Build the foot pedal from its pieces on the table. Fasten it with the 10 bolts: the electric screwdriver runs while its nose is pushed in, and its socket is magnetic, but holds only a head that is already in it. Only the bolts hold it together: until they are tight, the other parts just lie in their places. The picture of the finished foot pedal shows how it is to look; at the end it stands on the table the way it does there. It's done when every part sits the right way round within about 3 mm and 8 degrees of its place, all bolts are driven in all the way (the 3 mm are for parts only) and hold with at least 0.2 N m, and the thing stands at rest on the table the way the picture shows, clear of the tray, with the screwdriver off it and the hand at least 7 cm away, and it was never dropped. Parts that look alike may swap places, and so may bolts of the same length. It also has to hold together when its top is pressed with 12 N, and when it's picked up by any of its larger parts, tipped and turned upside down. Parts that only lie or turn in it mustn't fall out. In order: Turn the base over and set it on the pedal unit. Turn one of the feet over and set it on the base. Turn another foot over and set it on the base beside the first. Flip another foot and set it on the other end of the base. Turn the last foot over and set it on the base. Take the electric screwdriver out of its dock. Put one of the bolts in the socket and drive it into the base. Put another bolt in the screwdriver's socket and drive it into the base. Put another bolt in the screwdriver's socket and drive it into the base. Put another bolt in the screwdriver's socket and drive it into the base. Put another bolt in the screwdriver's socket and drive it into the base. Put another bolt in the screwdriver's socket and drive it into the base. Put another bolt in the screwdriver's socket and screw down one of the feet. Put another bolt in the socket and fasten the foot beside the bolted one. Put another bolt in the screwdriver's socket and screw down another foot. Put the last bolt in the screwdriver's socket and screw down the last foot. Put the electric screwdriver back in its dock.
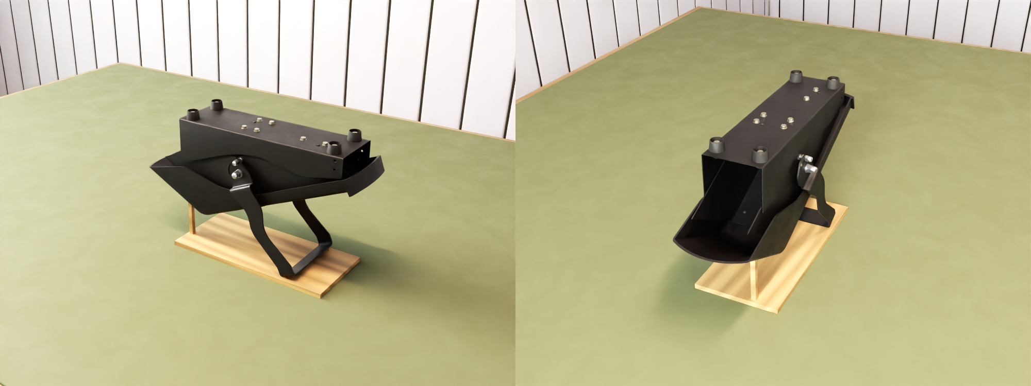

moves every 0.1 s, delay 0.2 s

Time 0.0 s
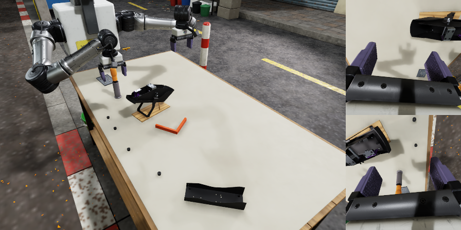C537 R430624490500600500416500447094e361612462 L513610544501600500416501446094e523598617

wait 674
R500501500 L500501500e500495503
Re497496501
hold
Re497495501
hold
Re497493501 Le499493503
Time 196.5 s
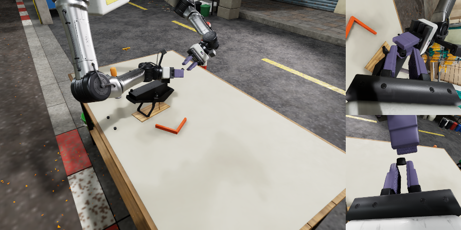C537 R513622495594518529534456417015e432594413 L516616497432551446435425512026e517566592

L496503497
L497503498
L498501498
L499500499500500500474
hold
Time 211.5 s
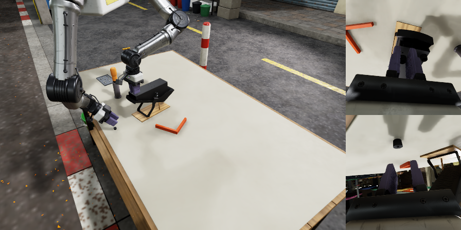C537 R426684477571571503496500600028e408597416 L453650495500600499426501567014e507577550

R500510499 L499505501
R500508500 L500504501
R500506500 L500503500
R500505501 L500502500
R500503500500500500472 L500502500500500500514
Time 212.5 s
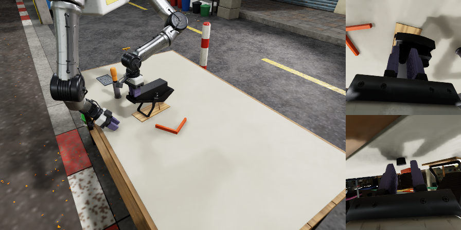C537 R426691476571571503496500600024e408599421 L452653495500600499426501567023e505579550

hold
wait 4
L500499500
L500498500
L500494500e504495497
L500490500
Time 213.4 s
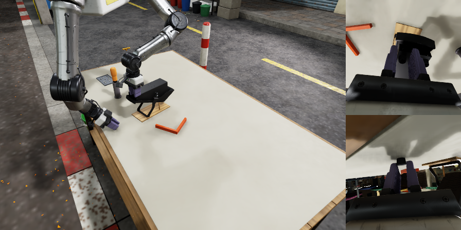C537 R426691476571571503496500600015e408599421 L452653495500600499426501567024e505579550

L500487500
L500486500
L500489500
L500493500
hold
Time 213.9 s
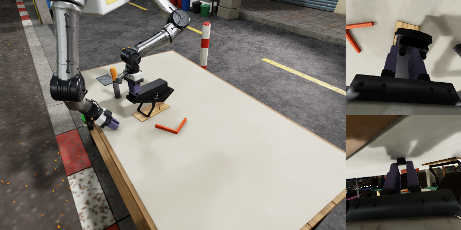C537 R426691476571571503496500600015e408599421 L452647495500600499426501567024e508576549

hold
L500500500
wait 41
L500500500500500500510
R500497500 L504498498499500502500
R500494500 L510494496497499505500
R501489500 L523488493495496509500
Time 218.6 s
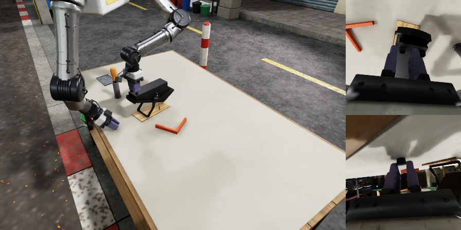C537 R426691476571571503496500600015e408599421 L452646495500600499426501567024e508575549

R502483501502501500500 L534483489492495514500
R509474501508503499500 L541480487490494518500
R516466500515506497500e508487474 L544478485490493520500
R524460500522509496500 L545477484489493520500
R529457501527510495500 L545477485489493520500
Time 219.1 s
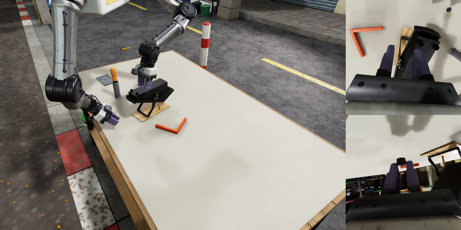C537 R428681476571570506499492600015e407596415 L467638490477596486422490561034e517569561

R531455501530511495500 L543478486489493519500
R531454501530512495500 L542478486489493518500
R532454500530512494500e508484478 L542477486490493519500
R532454499531512494500 L544476486490493520500
R532455498531512495500 L543475486489494519500
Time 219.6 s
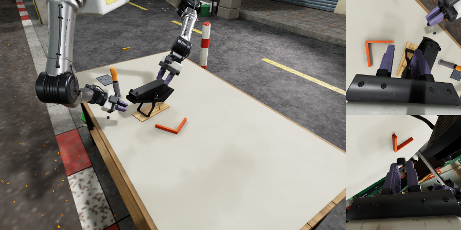C537 R443658476580556523515445582015e411587400 L491626481449578464421473555034e522562574

R530456497530512495500 L540477488489494518500
R530455497530512494500 L530483491492495514500
R531454498530511494500e507491490 L519490494495497509500
R534459497531511495500 L508495497
R538468496530512495500 L503499499
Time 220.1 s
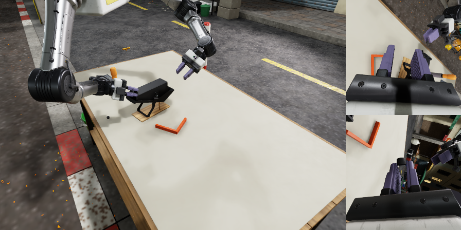C537 R460634475590532528521409536015e413580391 L510614475433552447426458552034e519567574

R545480497530512495500 L501500500500499500500
R551490497530512495500e520510512
R554496496530512495500 L500500501500500500500
R554497495530512495500
R551499495529511496500
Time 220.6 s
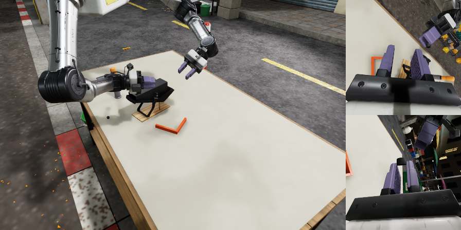C537 R483622473598509519513403479015e420581392 L512614474432550446427457552034e518568573

R549499494527511497500e522512519
R538499495521509497500
R524499496513505498500
R509500498506502500500
R502500499502501500500
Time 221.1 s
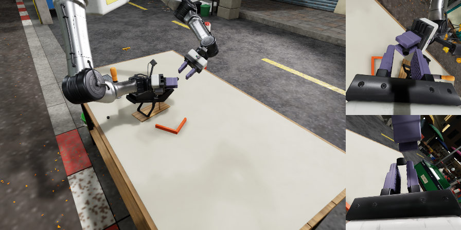C537 R507621470600495502497423436015e431587402 L512614474432550446427457552034e518568573

hold
hold
hold
R500500500
hold
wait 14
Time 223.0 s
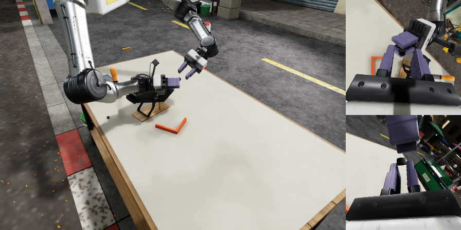C537 R509621469600495501496425434015e432588403 L512614474432550446427457552034e518568573

hold
L500500500500500500492
L499501499
L498502497
L496503496
L494504495
L494505495e500500496
L494505496
L496504497
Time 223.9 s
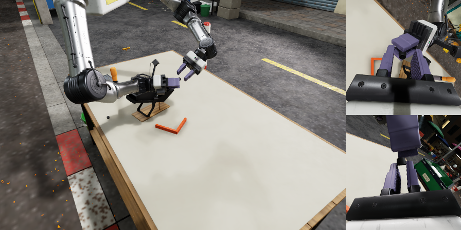C537 R509621469600495501496425434015e432588403 L510615472432550446427457552034e518568572

L497503497
L498502498
L499501499500500500474
hold
hold
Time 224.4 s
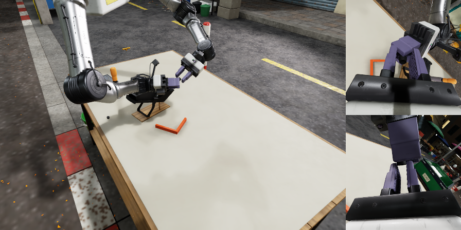C537 R509621469600495501496425434015e432588403 L508617471432550446427457552022e517569570

L500500500
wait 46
R500500500500500500514
R500500500500500500513
hold
hold
hold
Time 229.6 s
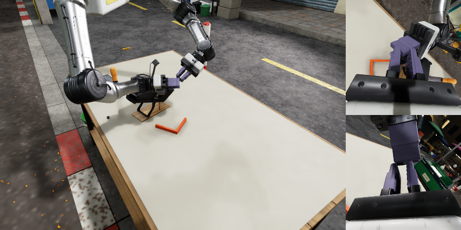C537 R509621469600495500496425434015e432588403 L508617471432550446427457552014e517569570

hold
hold
R497502498 L501499501
R494504496 L503498503
R490507493 L506496507
R486509490500500500508 L507494511501500498500
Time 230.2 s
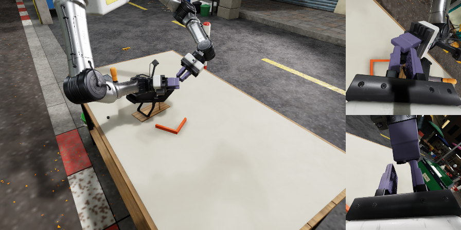C537 R508622469600495500496425434028e432588403 L508617471432550446427457552014e517569570

R479511492496498500500 L501499519503502495500
R472510497491496499500 L493506528505504491500
R464507506485493498500 L484514537508505486500e507485530
R459503515480490498500 L479518543510506483500
R455501520475487498500e489494492 L478519543510507482500
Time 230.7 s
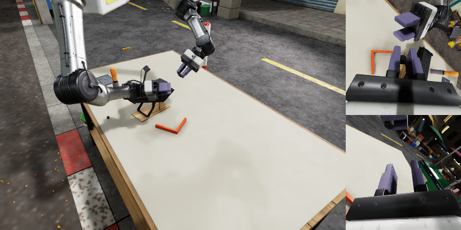C537 R497627466600494505498419441034e426587400 L508617481436559451424462553014e519566578

R452501523473486497500 L479518540510507483500
R451502522472486496500 L479517539509506483500
R450502522472486497500 L477516540509506483500
R451502521472486497500e487495494 L475517543510506483500
R453501520473487497500 L476517543510506482500
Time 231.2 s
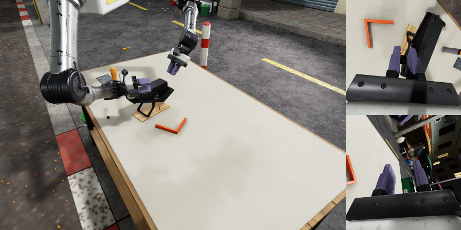C537 R472628477595499530504401485036e419584396 L497627504456584470420478556014e522558592

R453501521473487497500 L477517543510507482500
R450502522473486497500 L477517542510507483500
R449503522472485497500e484500501 L478518541510506483500
R450503522471486496500 L479518539510506483500
R456508519473487496500 L484516529507504487500
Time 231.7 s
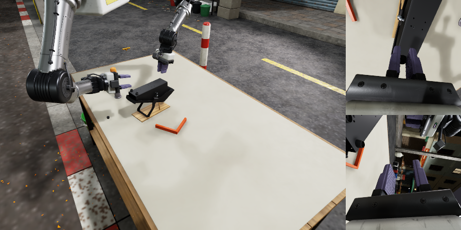C537 R446628489585516550497407536036e410582394 L485636527483598489423494563014e519557601

R462517515474487497500 L490516517504503492500
R471532511473486497500e492508512 L496516508
R476544509472486497500 L499514502501500499500
R478550508471486497500 L500510500
R478552507471486498500e497515522 L500506499
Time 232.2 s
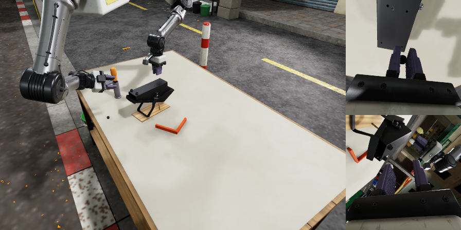C537 R425638497574539555478436574036e401585398 L479645538500600498426501567014e514564604

R479550506472486498500
R481547505474487498500 L501501500
R481546505474488498500
R483545505476489498500
R488537504483492499500
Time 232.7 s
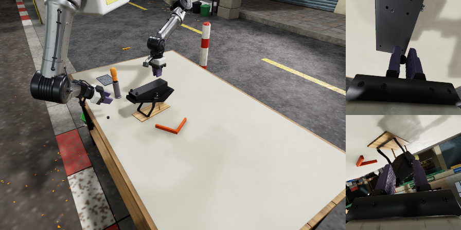C537 R414665501563563546456480587036e399592411 L479647538500600499426500567014e513565603

R493527502491495499500e502509519
R497517500496498500500
R500510499
hold
R500501499
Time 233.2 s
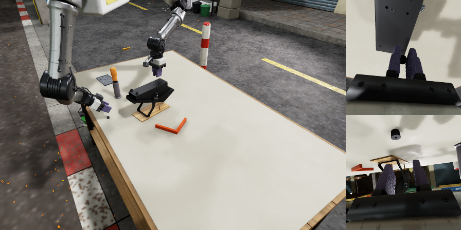C537 R410680503560571538446500584036e399598423 L479647538500600499426501567014e513565603

hold
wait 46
R500501500500500500492
R500503500 L500501500
R500505500 L501504500
R500509499 L501508500
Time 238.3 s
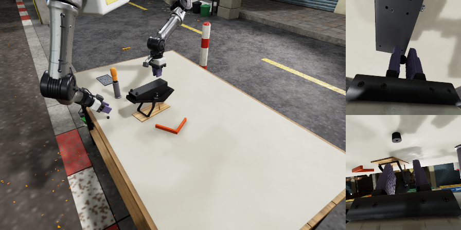C537 R410681503560571538446500584033e399598423 L479647538500600499426500567014e513565603

R500512499 L500510500
R500513499 L499509500
R500512499 L500507500
R500511499 L500505499
R500509500 L500504499e502501496
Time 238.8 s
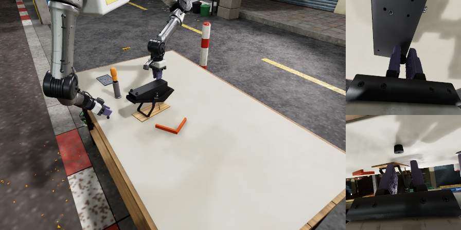C537 R410687502560571538446500584028e399600426 L479651538500600499426500567014e512567603

R500507500 L501504500
R500505500 L501503500
R500504499
R500502500500500500472 L500501500500500499514
R500501500 L500501500500500499510
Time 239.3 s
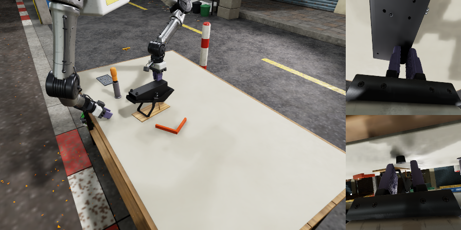C537 R410691502560571538446500584028e400601429 L479653538500600499426500567014e512568602

hold
L500500500
hold
hold
hold
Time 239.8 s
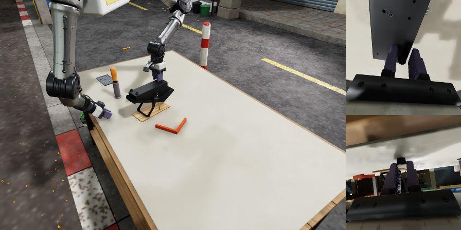C537 R410691502560571538446500584015e400601430 L479654538500600499426501567024e512568601

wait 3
L500499500
L500498500
L500495499
L500491499
L500488500
L499486500
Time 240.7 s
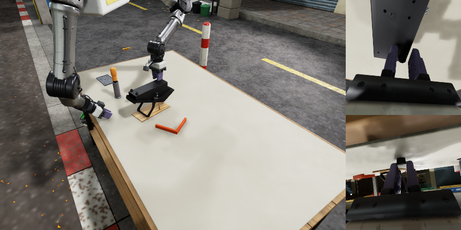C537 R410691502560571538446500584015e400601430 L479652537500600499426501567024e512568602

L499487500
L500491500
L501496500
L500499500
hold
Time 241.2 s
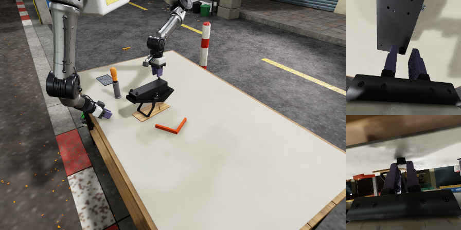C537 R410691502560571538446500584015e400601430 L479646538501600499426501567024e514565603

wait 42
L500499500500500501510
R500497500 L503498498500499503500
R500493500 L507496494499496505500
R501487499 L515490486497491511500
R502480499502501501500 L521484479496487517500
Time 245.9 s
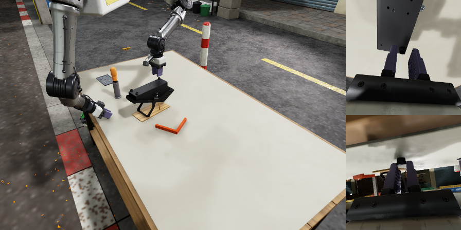C537 R410691502560571538446500584015e400601429 L480645537499600499425500567024e514564603

R506472500507504502500 L528479474495484521500
R509465500512507504500e504490475 L529477473494483523500
R512458500518510506500 L530477472494482523500
R516452500522513508500 L530478471494482523500
R517450499525514509500 L529479471494483522500
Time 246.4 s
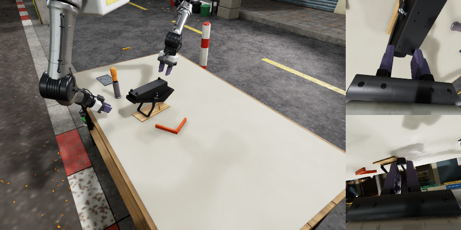C537 R412678502559569541451490587015e399597420 L491637526469594488415478548034e519557603

R518449499526515509500 L528479472494484522500
R517450500525515509500e503485476 L528477472495484522500
R516450502525515509500 L528475471495483522500
R517449501525515509500 L529475470494483522500
R518449500525514509500 L526479473495485520500e499509484
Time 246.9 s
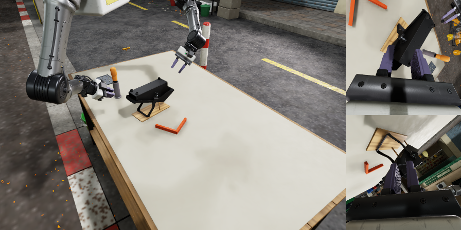C537 R421652501561558553479447582015e400589404 L506625511441574466419447525034e520557599

R520453500525514509500 L519485480496489514500
R524460501524514509500 L512491488498494508500
R533473500524514509500 L505497496499497504500
R545484497525515509500e516501497
R552492496525515509500
